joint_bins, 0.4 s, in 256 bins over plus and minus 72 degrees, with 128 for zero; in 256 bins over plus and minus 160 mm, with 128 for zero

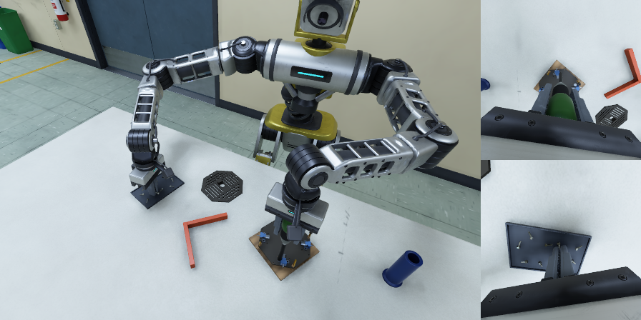R joints 59 66 -72 92 -105 81 -66, 439 -394 19, 1 -4 -100, 100 2 1, 2. L joints 89 12 -84 67 -94 94 44, 531 44 158, 1 0 -100, -17 -98 0, 36. Torso joints 355. Base. Camera 856 24 658, -70 -21 -68, -32 95 4

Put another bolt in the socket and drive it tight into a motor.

130 125 133 134 138 130 135 12 128 128 128 128 128 128 128 61 128 128 128 128
